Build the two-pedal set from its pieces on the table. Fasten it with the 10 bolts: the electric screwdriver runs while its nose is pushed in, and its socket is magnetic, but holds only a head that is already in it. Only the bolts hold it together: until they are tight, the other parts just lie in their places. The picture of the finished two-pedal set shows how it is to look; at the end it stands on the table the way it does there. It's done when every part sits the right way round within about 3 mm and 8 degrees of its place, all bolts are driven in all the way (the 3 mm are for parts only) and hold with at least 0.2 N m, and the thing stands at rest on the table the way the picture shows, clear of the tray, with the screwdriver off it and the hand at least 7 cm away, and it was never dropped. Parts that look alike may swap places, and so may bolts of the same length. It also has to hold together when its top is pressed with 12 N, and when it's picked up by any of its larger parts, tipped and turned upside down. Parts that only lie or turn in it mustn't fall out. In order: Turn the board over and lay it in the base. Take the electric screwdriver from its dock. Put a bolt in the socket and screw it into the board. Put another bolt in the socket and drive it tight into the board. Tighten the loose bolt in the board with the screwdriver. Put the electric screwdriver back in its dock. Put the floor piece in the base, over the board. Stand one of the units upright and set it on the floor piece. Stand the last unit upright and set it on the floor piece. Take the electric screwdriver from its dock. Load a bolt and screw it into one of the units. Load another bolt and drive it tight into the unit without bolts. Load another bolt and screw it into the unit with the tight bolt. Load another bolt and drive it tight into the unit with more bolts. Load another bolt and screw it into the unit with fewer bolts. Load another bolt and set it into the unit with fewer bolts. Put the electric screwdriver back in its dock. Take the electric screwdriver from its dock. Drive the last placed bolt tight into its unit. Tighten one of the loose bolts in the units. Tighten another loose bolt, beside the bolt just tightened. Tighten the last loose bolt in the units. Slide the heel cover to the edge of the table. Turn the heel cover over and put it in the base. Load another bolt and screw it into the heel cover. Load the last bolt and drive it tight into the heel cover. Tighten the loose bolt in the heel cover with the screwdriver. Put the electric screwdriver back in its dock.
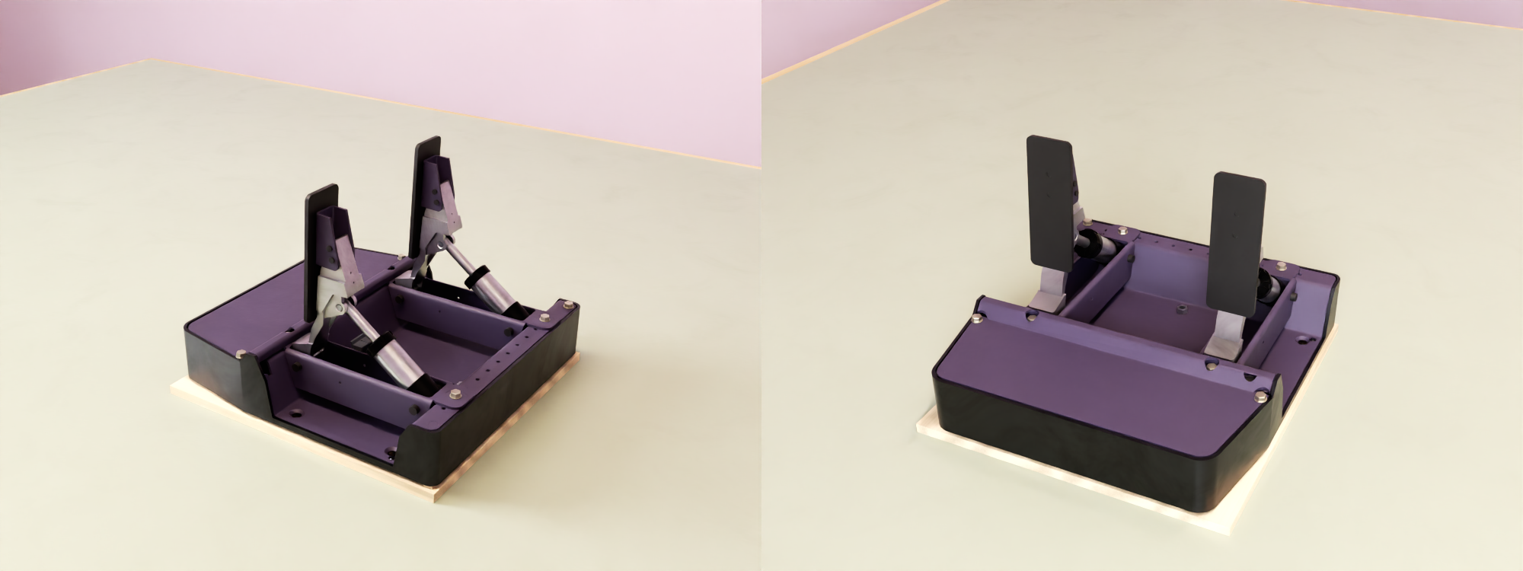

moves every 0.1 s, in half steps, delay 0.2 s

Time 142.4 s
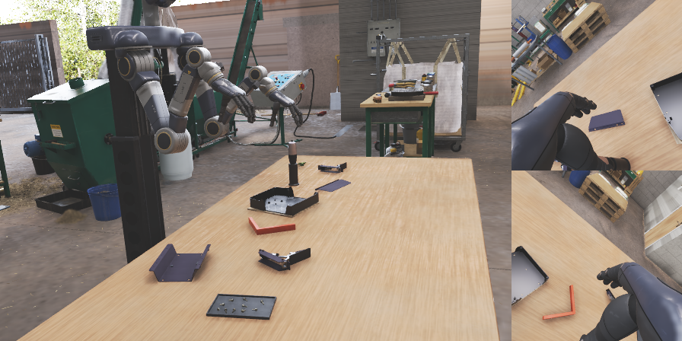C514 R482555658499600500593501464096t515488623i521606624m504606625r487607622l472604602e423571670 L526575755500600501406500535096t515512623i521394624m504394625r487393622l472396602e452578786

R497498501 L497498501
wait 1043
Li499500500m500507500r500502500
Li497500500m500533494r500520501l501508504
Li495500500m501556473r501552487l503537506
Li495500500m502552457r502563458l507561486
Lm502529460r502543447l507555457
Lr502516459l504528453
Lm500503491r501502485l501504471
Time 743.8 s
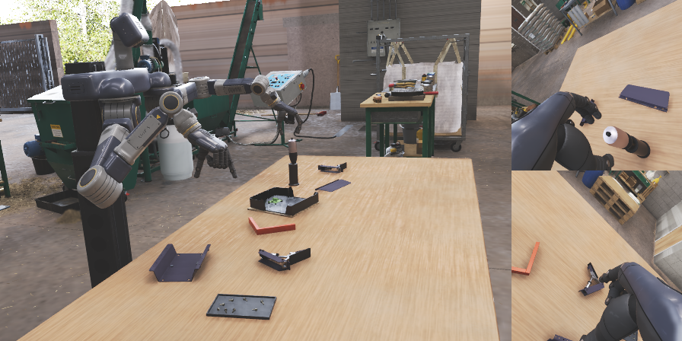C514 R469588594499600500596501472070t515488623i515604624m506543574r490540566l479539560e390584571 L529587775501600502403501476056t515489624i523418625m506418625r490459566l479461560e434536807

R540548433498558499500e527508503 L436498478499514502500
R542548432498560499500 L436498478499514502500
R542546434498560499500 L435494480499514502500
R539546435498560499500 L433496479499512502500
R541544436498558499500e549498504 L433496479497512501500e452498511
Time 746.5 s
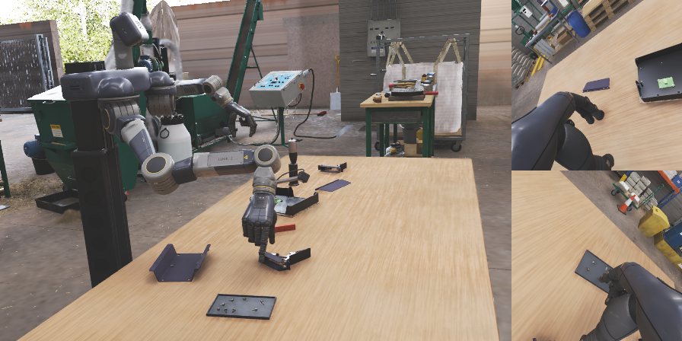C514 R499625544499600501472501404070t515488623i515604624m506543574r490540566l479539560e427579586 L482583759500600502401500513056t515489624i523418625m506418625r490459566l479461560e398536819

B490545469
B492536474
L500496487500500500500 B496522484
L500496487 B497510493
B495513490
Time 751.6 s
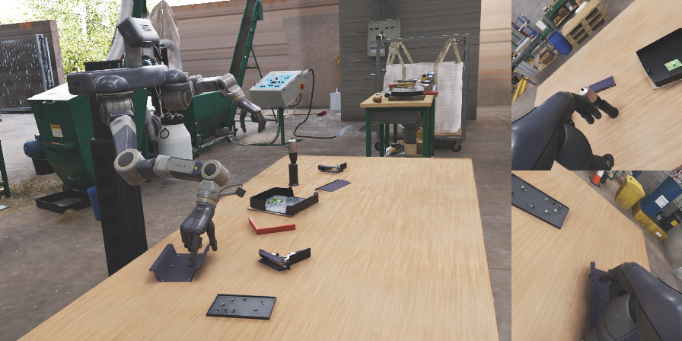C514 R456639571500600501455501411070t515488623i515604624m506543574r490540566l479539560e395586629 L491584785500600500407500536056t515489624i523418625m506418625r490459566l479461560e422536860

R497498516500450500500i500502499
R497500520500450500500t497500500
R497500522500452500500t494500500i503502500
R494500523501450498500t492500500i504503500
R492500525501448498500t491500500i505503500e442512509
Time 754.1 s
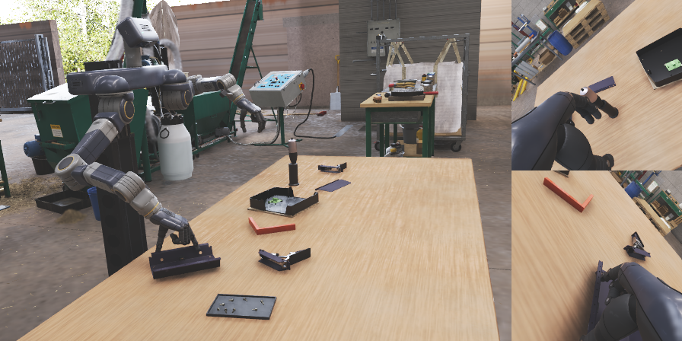C514 R435639587500600500599500517072t516488623i515606624m506543574r490540566l479539560e351585629 L491584785500600500407500536056t515489624i523418625m506418625r490459566l479461560e422536860

R478500484499448502500
R484500486499460502500
R488500492500478500500
R492492497500498500500
R496480501499512502500
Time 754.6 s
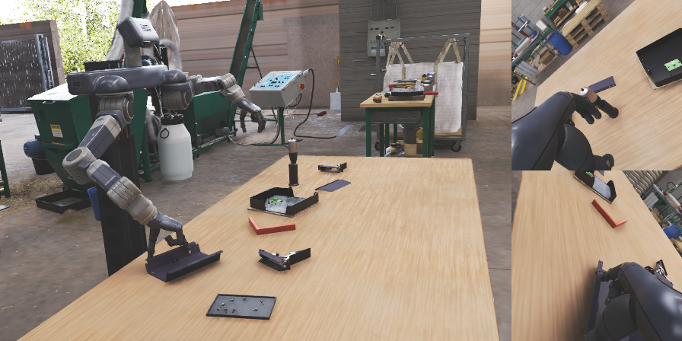C514 R430639583500600500583500556071t515488623i515606624m506543574r490540566l479539560e361579622 L491584785500600500407500536056t515489624i523418625m506418625r490459566l479461560e422536860

R497458501499512502500e475486498
R497436501i500499500
R499436502t503499500i497502499
R501452503t505498500
R499474502
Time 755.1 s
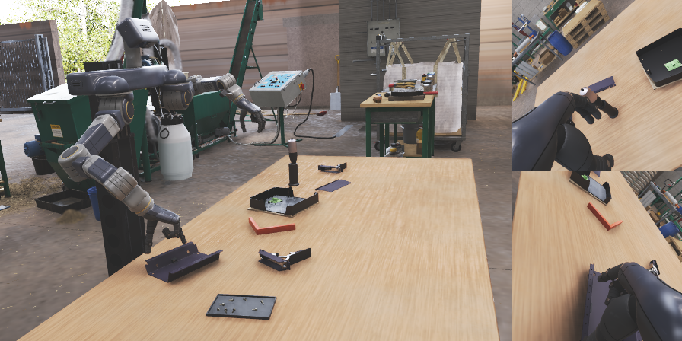C514 R429631583499600500586501552068t510489623i518603625m506543574r490540566l479539560e357576622 L491584785500600500407500536056t515489624i523418625m506418625r490459566l479461560e422536860

hold
Rt501500500
R499498502
hold
hold
hold
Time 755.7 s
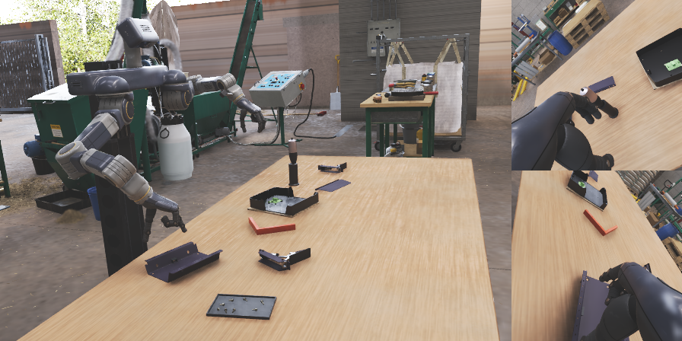C514 R429624583499600500585500552071t515488623i515605624m506543574r490540566l479539560e357574621 L491584785500600500407500536056t515489624i523418625m506418625r490459566l479461560e422536860

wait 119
Ri501500500m500500502
Ri503501500m499503517
Ri506501500m499519539
Ri507501500m500552546
Rm501555533
Ri503500500m501539513
Rm501521501
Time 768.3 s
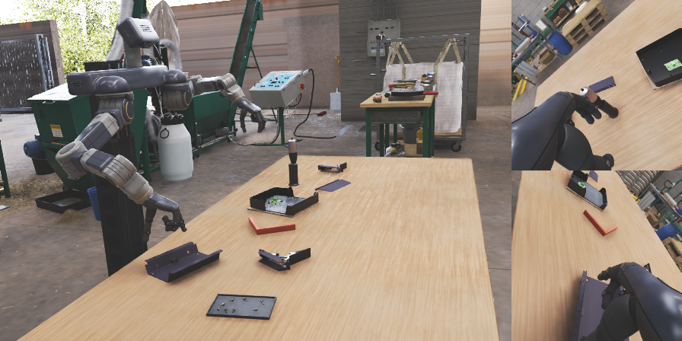C514 R429624583499600500585500552081t515488623i521606624m505561613r490540566l479539560e357574621 L491584785500600500407500536056t515489624i523418625m506418625r490459566l479461560e422536860

hold
hold
hold
hold
hold
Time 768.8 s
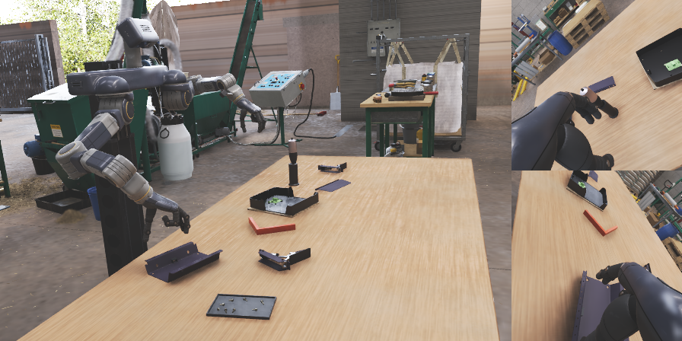C514 R429624583499600500585500552096t515488623i524606624m506607625r490540566l479539560e357574621 L491584785500600500407500536056t515489624i523418625m506418625r490459566l479461560e422536860

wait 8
Rt500505501i500497501m500498500 Lt500497500i500502500m500501500
R509498511501504496500t500508502i500492502m500495500 L503504492497504497500t500495500
R523496525502510494500t500509501i500491501m500493500 L512510479492508493500t501488499i500505499m500505499r500500498l500500498
R543496542503516491500t500514501i500487501m500488500e487518514 L519516462487514489500t501480497i499509499m500509498r500500497l500500497
R558496558506520489500t500512500i500489500m500488500 L526520450482520485500t502474494i499514498m500514497l501500497
R566496567506522487500t500511500i500489500m500488500 L530524443480522485500t501479495i499512499m500512498r500500497l501499497
R568496568507524486500t500511500i500490500m500488500 L531524441480520485500t502481494i499513498m500513498r500500497
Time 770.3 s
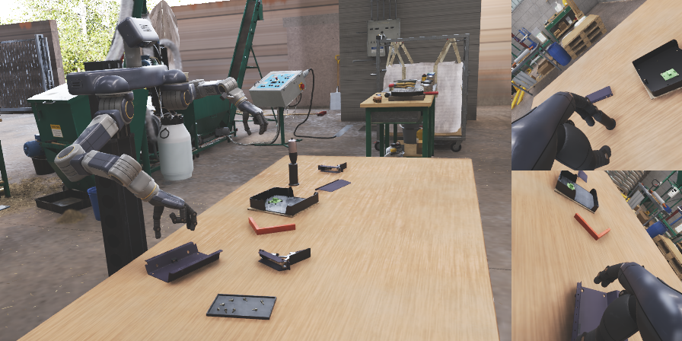C514 R438624591505600503590494542074t515503625i524591626m506594625r490540566l479539560e354578624 L496587777507599491411511544027t516469622i523427624m506427623r490459564l479461557e426544860

R568494568507524486500t500513500i500490500m500488500e497536522 L534524440477520486500t501486496i500511498m500511498l500500498
R568494568509524486500t500511500i500489500m500488500 L534524438477518486500i500509498m500509498r500500497l500500498
R567492570510526484500t500509500i500488500m500488500 L537526437477516486500t497522508i502494503m500494504r500500499l500500499e536556476
R569494570508526484500t500509500i500492500m500488500 L537528435477516486500i501492503r500500505l500500504
R566494572507524486500t500502500i500493500m500495500e512528521 L537526437479516488500t498521506
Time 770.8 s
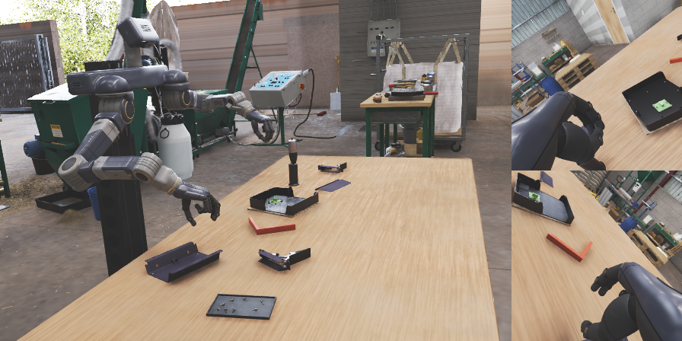C514 R457622610519598508596480519041t515519625i524574626m506576626r490540566l479539560e354588630 L506594759516594469423532555000t517453618i523440623m506441621r490459560l479460554e435561855

R566494572507524486500t500504500m500495500 L534524438480514491500
R567492570507524486500t500502499i500497499m500498499 L535524436482510492500r500500502l500500502
R568492572509524486500t501508498i499496498m500495498r500500498l500500499 L535524434484508492500
R571492571509524486500t500502500i500500499m500499500r500500499 L535524434485508495500
R569494570507526486500i500501501r500500501l500499500 L535524434487508495500
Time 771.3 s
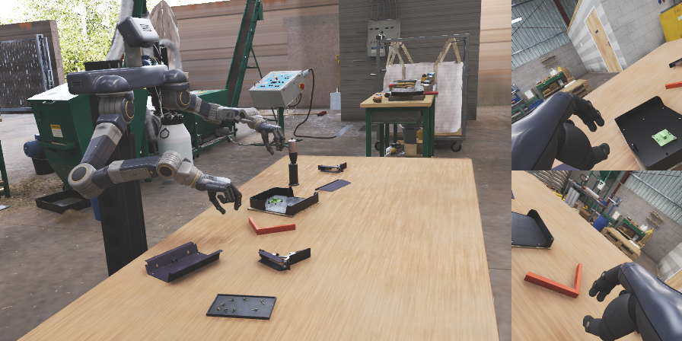C514 R475621627532594508595468498027t515525624i524567625m506568625r490540566l479539560e358595635 L516600742519586453432546557025t515473624i524433625m506433625r490460566l479461559e444570848

R567494570507526486500r500500501l500500501 L536524432486506497500e557510450
R569494570507526486500 L539524429485506499500
R569494570507526486500 L541526430489504501500
R568494572507526486500 L543526430491502501500
R566496572507526486500 L538524433493502502500
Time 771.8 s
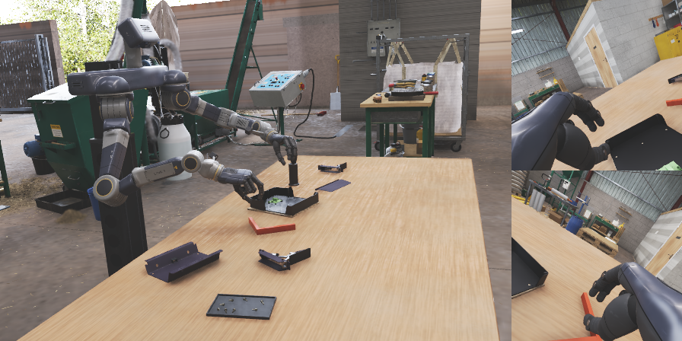C514 R495619647545589507587458474026t515526625i524567626m506567625r490540566l479539560e372607647 L526607722517579441438555556026t515474624i524433625m506433625r490460566l479461559e459576834

R566498567507526486500e561510544 L533526435497504503500
R564498565507526486500 L533524435
R566496565506524487500 L533522435501502504500
R558494558506520489500 L528518444502502505500
R544494545504516489500 L521510458501500503500
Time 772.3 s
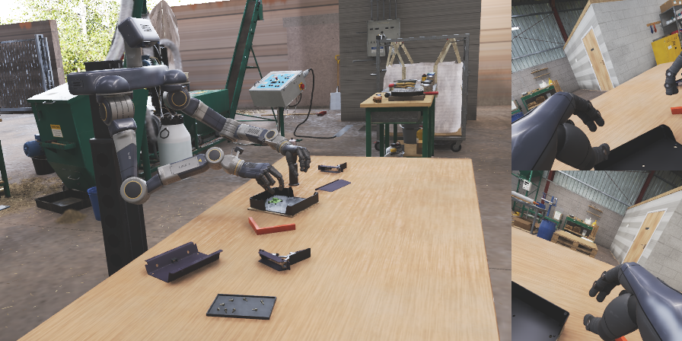C514 R516618668558582501571450450026t515526625i524567626m506567625r490540566l479539560e393612663 L538616702512578438437554556026t515474624i524433625m506433625r490460566l479461559e468587809

R523496525503512492500 L510502476
R505496510 L501498490500500500500
L498496499
hold
hold
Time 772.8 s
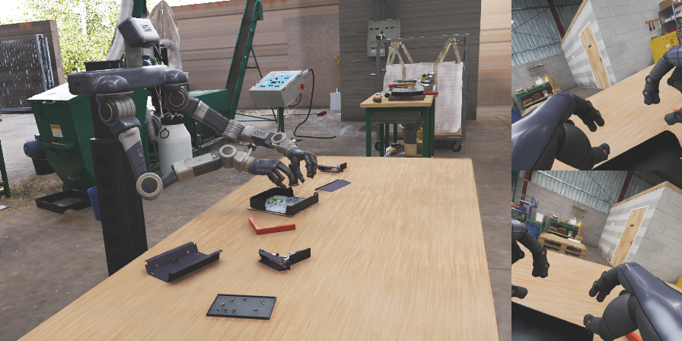C514 R522617674562579497564448443026t515526625i524567626m506567625r490540566l479539560e400611666 L541618696510578439437552557026t515474624i524433625m506433625r490460566l479461559e470587802

hold
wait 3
B499497500
B496492500
B493485500
B489478500
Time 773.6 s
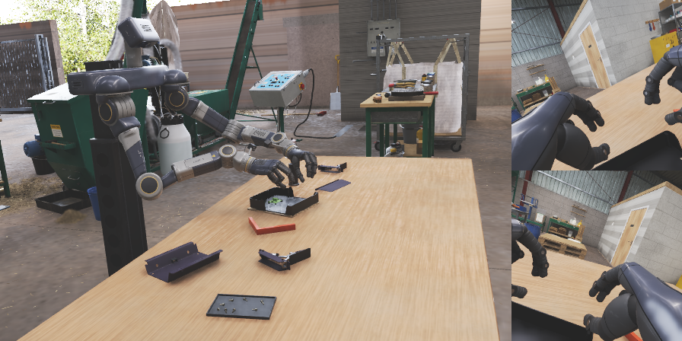C514 R522617674561579497564448443026t515526625i524567626m506567625r490540566l479539560e399611665 L541618696510578439437553557026t515474624i524433625m506433625r490460566l479461559e469587801

B486471500
B483465501
B481460501
B479455500
B476450500
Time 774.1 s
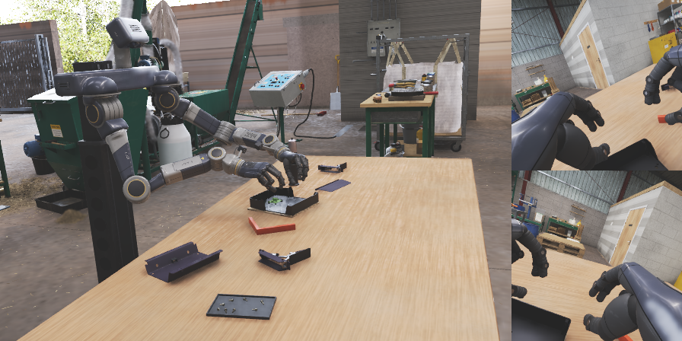C514 R510617662561579497564448443026t515526625i524567626m506567625r490540566l479539560e386611652 L529618685510578439437553557026t515474624i524433625m506433625r490460566l479461559e456587788

B474446501
B473442501
B471439500
B470437500
B470436500
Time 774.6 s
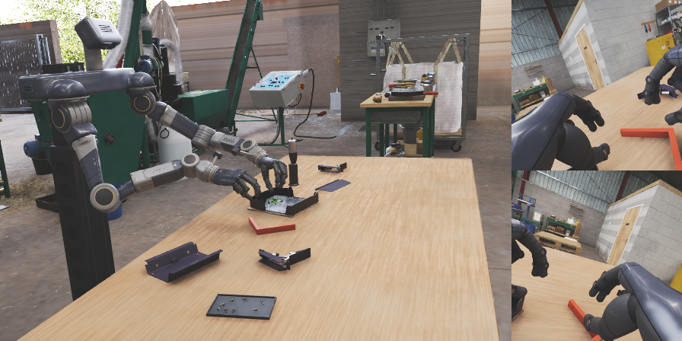C514 R487617640561579497564448443026t515526625i524567626m506567625r490540566l479539560e362611629 L505618663510578439437553557026t515474624i524433625m506433625r490460566l479461559e431587765

B470436501
B469436501
B469437501
B471438500
B472441500
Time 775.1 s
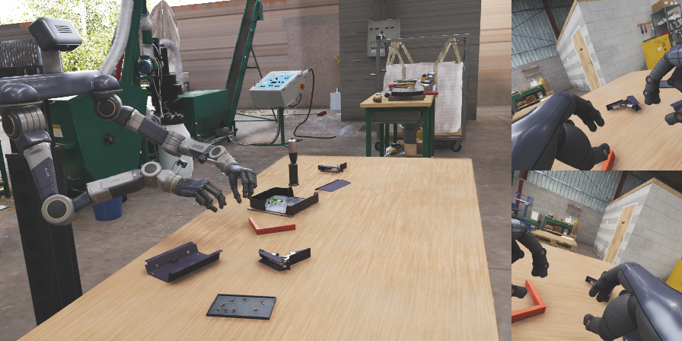C514 R462617616561579497564448443026t515526625i524567626m506567625r490540566l479539560e340611608 L480618639510578439436553557026t515474624i524433625m506433625r490460566l479461559e409587744

B473444501
B475447501
B477451500
B479457500
B482463500
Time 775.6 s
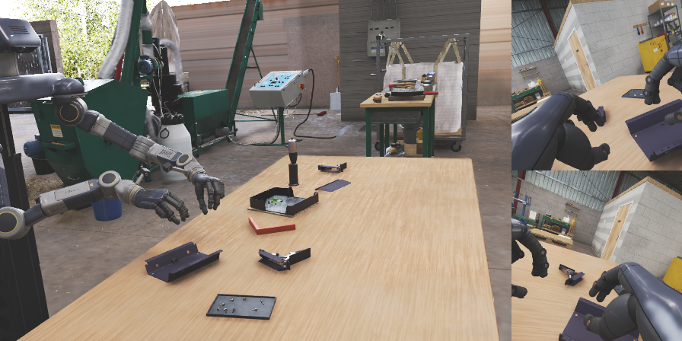C514 R436617592562579498564448443026t515526625i524567626m506567625r490540566l479539560e314611583 L455618614511578439436553556026t515474624i524433625m506433625r490460566l479461559e383587720

B485468500
B488474500
B491481501
B494488501
B497494500
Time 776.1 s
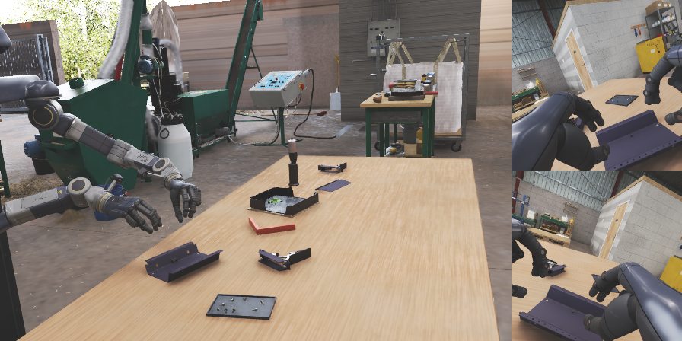C514 R420617576562579498564448443026t515526625i524567626m506567625r490540566l479539560e297611567 L438618598511579439436553557026t515474624i524433625m506433625r490460566l479461559e366587703

hold
hold
hold
hold
hold
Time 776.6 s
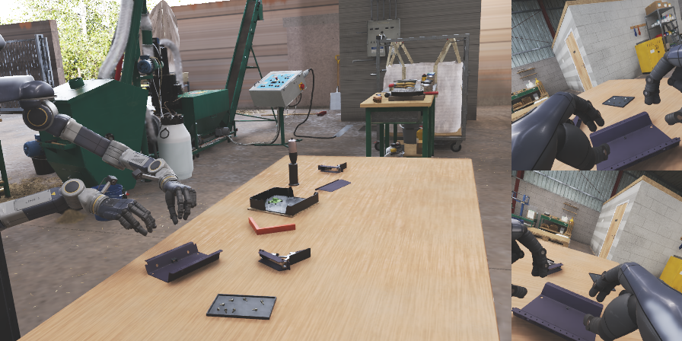C514 R418617575561579498564448443026t515526625i524567626m506567625r490540566l479539560e296611566 L437618597511578439436553556026t515474624i524433625m506433625r490460566l479461559e365587702

hold
hold
hold
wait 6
R497514501 L497512501
R495544502 L499540502
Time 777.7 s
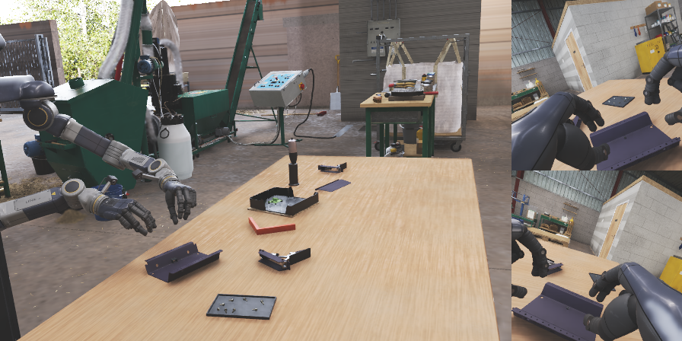C514 R418617575561579498564448443026t515526625i524567626m506567625r490540566l479539560e296611566 L437618597511578439436553556026t515474624i524433625m506433625r490460566l479461559e365587702

R494566504500502500500 L499562502500502500500
R497568503 L497566503
R499552502 L497550501
R497526501 L497524501
hold
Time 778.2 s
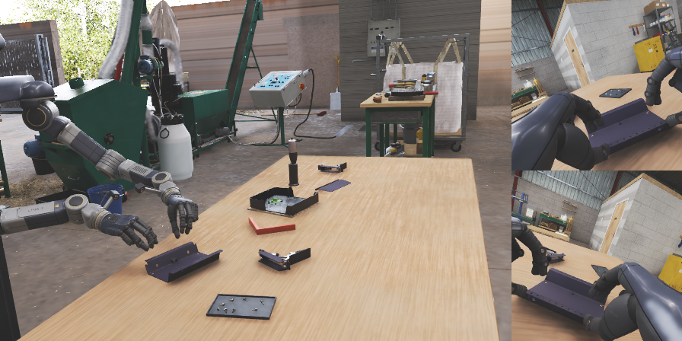C514 R418631575561579497564448443026t515526625i524567626m506567625r490540566l479539560e293612569 L437631597510578439437552557026t515474624i524433625m506433625r490460566l479461559e360595696

hold
hold
hold
hold
hold
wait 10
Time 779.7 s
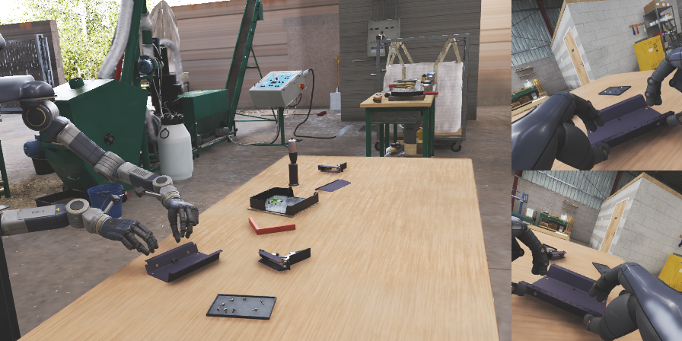C514 R418632575561579497564448443026t515526625i524567626m506567625r490540566l479539560e293613569 L437632598510578439437553557026t515474624i524433625m506433625r490460566l479461559e359597695

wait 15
R502502501 L499502497
R506506502 L499506496
R513516500 L498516487
R520526498 L501526479
R522528497 L500528477
R522524499 L500524481
R513516500 L500516487
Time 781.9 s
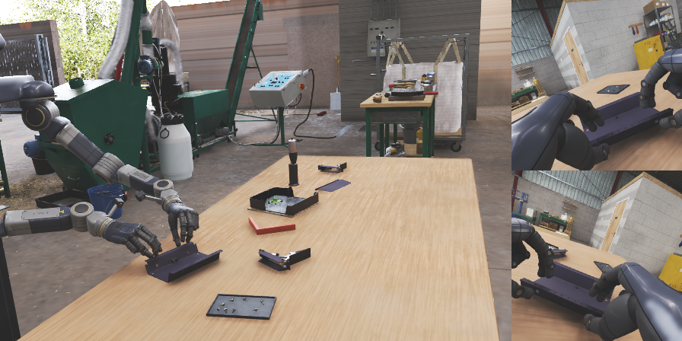C514 R421637575561579497564448443026t515526625i524567626m506567625r490540566l479539560e297611569 L438637594510578439437552557026t515474624i524433625m506433625r490460566l479461559e358598688

R506508502t500503500i500497500m500497500 L499506491t500497500i500503500m500503500
R502504501t500506499i500496499m500498499l500500499 L499502496t500494499i500503499m500503499
R500502500t501512497i499493498m500495498r500500497l500500498 L499502497t501486496i499507498m500507497r500500497l500500498
R500502500t502519494i499490497m500491497l501500497 L499500497t502478493i499510497m500510496
Rt502522492i499489496m499490496r500500497 L499500497t503475490i498513496m500512495r500500497l501500497
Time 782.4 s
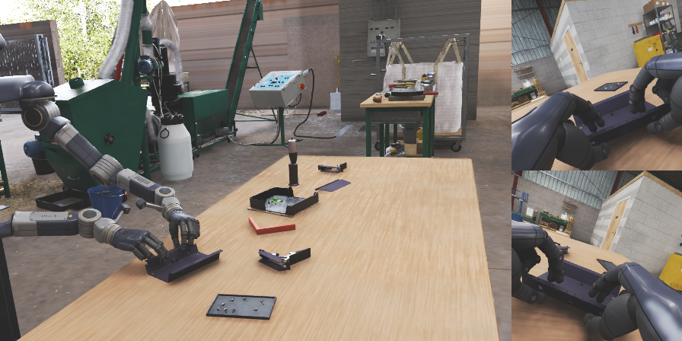C514 R425641575562579497564448443019t515530624i524564625m506565625r490540566l479539559e300610569 L438641591510578439437552557019t515470624i523436625m506435625r490460566l479461559e358598684

Rm499492497r500500497l501501497 Lr500500497
R498498499t500507498i499495499m500497499r500500497 Lt501489496i499506498m500505499l501499498
Rt500498501i500499500m500502501r500500497l500500498 Lt500497500i500503500m500501501r500500497l500500498
Rt499494502i500501501m501503502r500500497l500500498 Lt499503502i501500501m500498502r500500497l500500498
Rt499493502i500502501m500504502l500500498 Lt499507502i501498501m500496501l500500498
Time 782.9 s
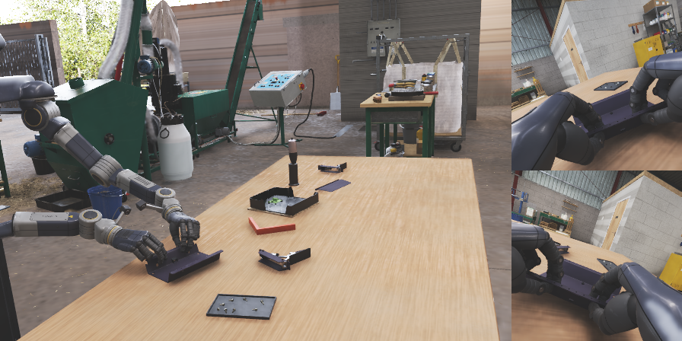C514 R425641575561579497564448443000t516544620i523557623m506556622r490540561l479540555e300610569 L438641591510578439437553557000t516455620i522443623m506444622r490460561l480460555e358598683

Rt499495502i500501501m500502502r500501498l500501498 Lt499507502i501497501m500496501r500499497l500500498
Rt499492503i501504502m500503502r500500507l500499506 Lt500504502i500499501m500500501r499499499l500499499
Rt500496502i501502501 Lt500506502i500497501m500498502r499500507l500501506
Rt500502501i501497500m500496500 Lt500500502i500503501m500502502l500501507
Rt500505500i500494500m500495500 Lt500498501m500504501
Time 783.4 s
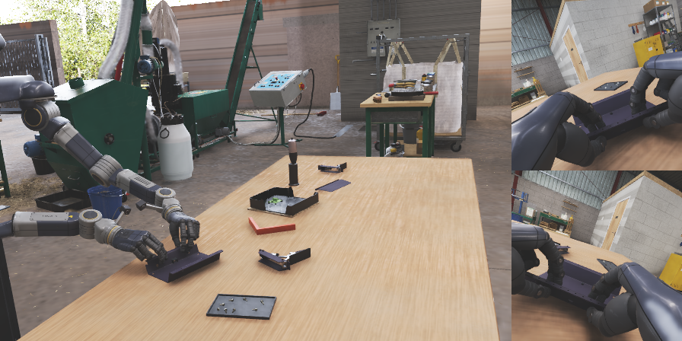C514 R425641575562579497564448443009t515536623i523559625m506560625r490540560l479540554e300610569 L438641591510578439437553557007t515463623i523440625m506440624r490459558l479460553e358598683

Rt500505500m500495500 Li500505500m500505500
Rt500505500i500495500m500495500 Lt500495500i500506500m500506500
Rt500504500i500499500m500495500 Lt500496500i500506500m500506500
Rt500504500m500495500 Lt500496500i500501499
Rt501506498i498494498m500497498 Lt500494498i499505498m500504498
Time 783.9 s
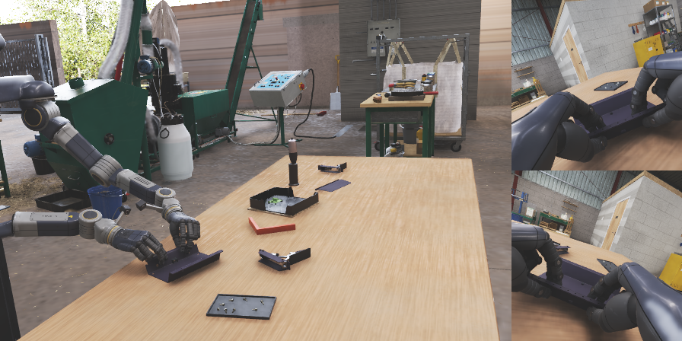C514 R425641575562579497564448443002t515539624i524556626m506556625r490540566l479539560e300610569 L438641591510578439437553557002t515462624i524444626m506445626r490460566l479461560e358598683

Rt502517493i497488496m499493495r500500497l500500498 Lt502483492i498510495m499508494r500500498l500500498
Rt503527486i496484493m499488492l501500497 Lt503473486i496516493m498514491r500500497l501500497
Rt503527485i496484492m499487492r500500497 Lt503473486i496517493m498515491
Rt503527486i497483492m499486492r500500497l501501497 Lr500500497l501499497
Rr500500497 Lr500500497
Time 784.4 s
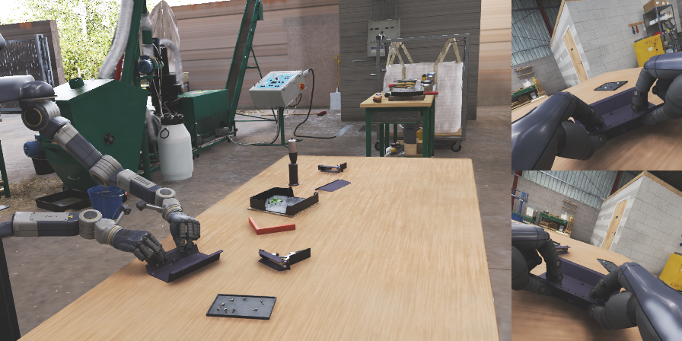C514 R425641575561579497564448443000t515543624i523555626m506553625r490540564l479539558e300610569 L438641591510578439437552557000t516458623i524446626m507447625r490460564l479461558e358598683

Ri498483493r500500497l500500498 Ll500500498
Ri494485494m496487493r500500497l500500498 Lr500499497l500500498
Rt501528486l500500498 Ll500500498
Rr500501497l500501498 Lr500499497l500499498
Rl500501498 Ll500499498
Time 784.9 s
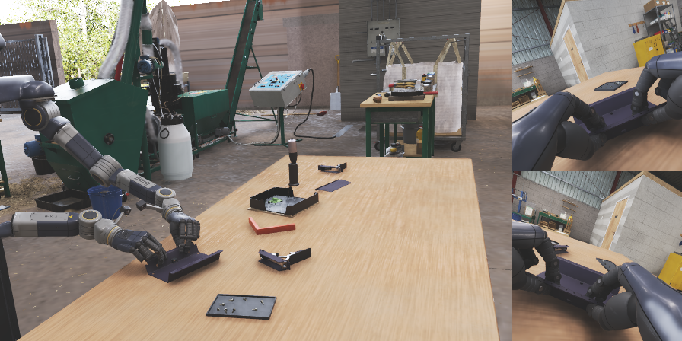C514 R425641575561579497563448442000t518542624i528553625m509552624r490540560l479540554e300610569 L438641591510578439437552557000t516458623i525446626m509448625r490460560l479461555e358598683

Lr500499498
Rr499501499l500501499 Ll500499499
Ri493484493 Lr500499499l500499499
Rr499501499 Lr500499499
Rr500502499
Lt503473487
hold
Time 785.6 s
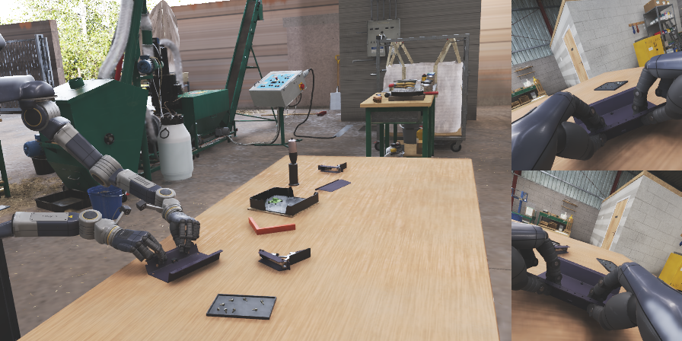C514 R425641575561579497563448442000t516542623i524554626m509553625r490542557l479541551e300610569 L438641591510578439437552557000t516458623i525446626m509448625r490458556l478458551e358598683

hold
hold
Lt503473486
hold
hold
hold
Rm496486492
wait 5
Ri497484493 Lt504473486
Lm496515491
hold
hold
Lm498514492
hold
Rm496485492
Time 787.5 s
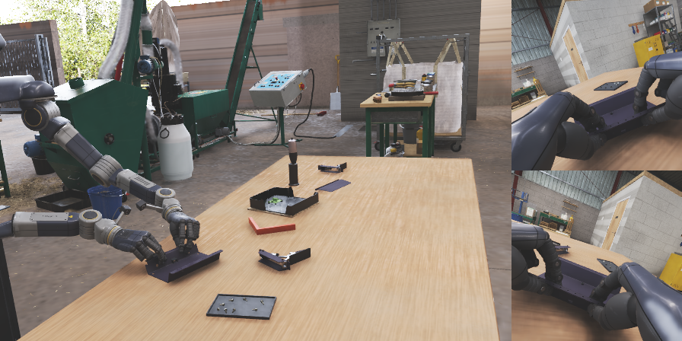C514 R425641575561579497564448443000t516542623i521554626m508553625r490543556l478541551e300610569 L438641591510578439437552557000t516458623i525446626m506448625r490457556l478458551e358598683

Lm496515491
hold
Rm496485491
Lm499514492
hold
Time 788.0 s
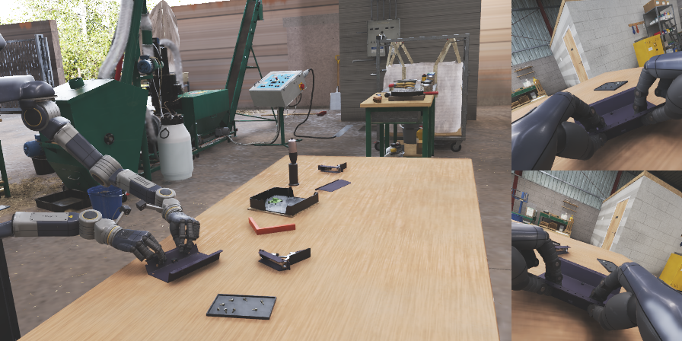C514 R425641575561579497564448443000t516542623i521553626m508552625r490543556l478541551e300610569 L438641591510578439437553557000t516458623i525446626m506448625r490457556l478458551e358598683

Rt502527487 Lm500513492
Li494516492m503512493
Lt503473486
Li496517492m497514492
hold
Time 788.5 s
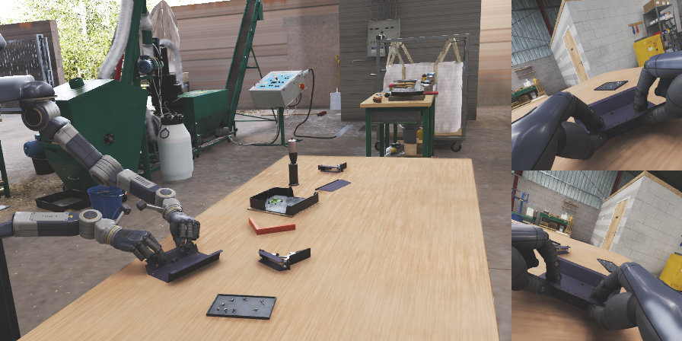C514 R425641575561579497564448443000t515542624i521553626m507552625r490543556l478541551e300610569 L438641591510578439437552557000t517457623i521446625m507448625r490457556l478458551e358598683

Lt503474487
Lt501474487i498516493
hold
Li497515493
Lt500473486
Lt499473486
Li495514494
Rt502527486
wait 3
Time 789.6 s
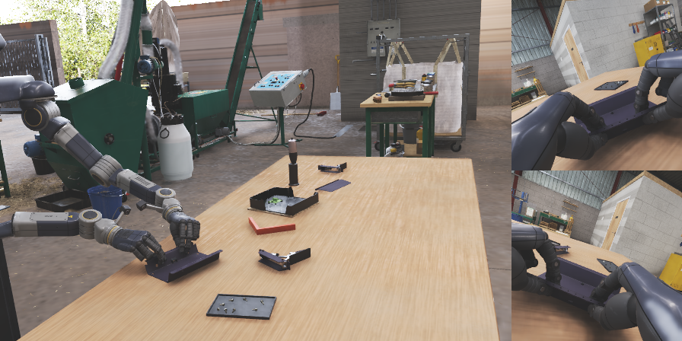C514 R425641575561579497564448443000t515542624i521553626m507552625r490543556l478541551e300610569 L438642591510578439437552557000t518458624i524447626m509448625r490457556l478458551e358598683

hold
Rt502527487
hold
Lt499473486
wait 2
R497490501 L496488499
R497480501t501527487 L496478499t498474487
R497466501 L496464501e514486520
R497452501 L496450501500500500500
R497446501e506494487 L496444501
R498446499 L498444499
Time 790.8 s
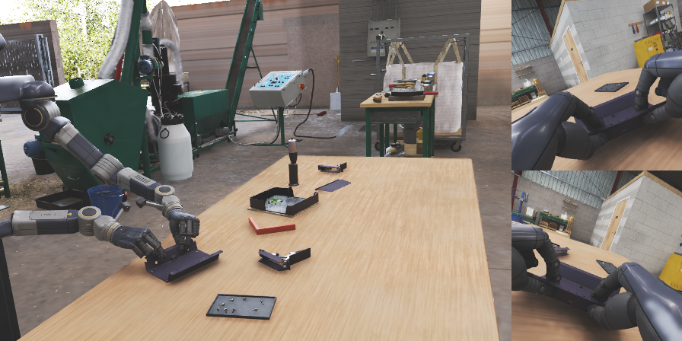C514 R425637575561579497564449443000t515542624i521554626m507552625r490543556l478541551e300610569 L438637591510579439437552557000t518458624i524446626m509448625r490457556l478458551e360595688

R500446500 L498446499
R500444500 L497448501
R500452500 L496456501
R498464499 L496466501t497474487
R498476499 L496478499
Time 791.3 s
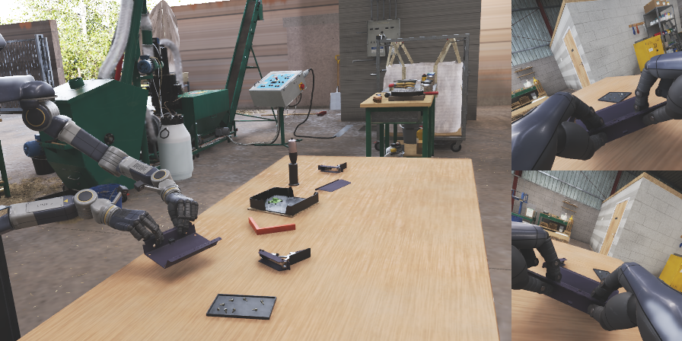C514 R425625575561579497564449443000t515542624i521554626m507552625r490543556l478541551e301609567 L438625591510579439436552557000t518458623i524446626m509448625r490457556l478458551e364590693

hold
hold
hold
Li497514494
hold
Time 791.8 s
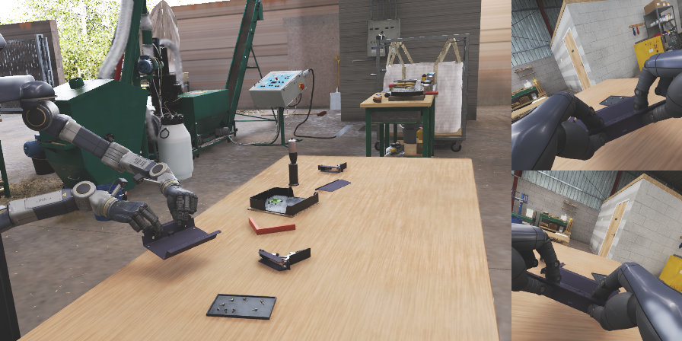C514 R425620575561579497564449443000t515542624i521554626m507552625r490543556l478541551e302608566 L438620591510579439436552557000t518458623i524446626m509448625r490457556l478458551e366588695

Rt500527487
Li496513494
L496496501
B502504500
Lt496474487 B505511500
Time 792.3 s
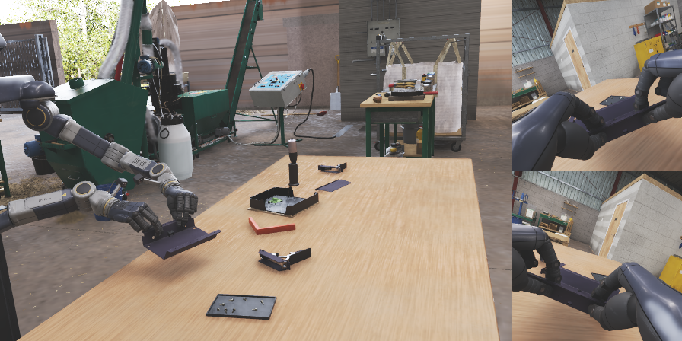C514 R425620575561579497564449443000t515542624i521554626m507552625r490543556l478541551e302608566 L438620591510579439436552557000t518457623i525446626m509448625r490457556l478458551e366588695

B508519499
R502498507498500499500 B511527499
B515534499
B518541500
B520547499
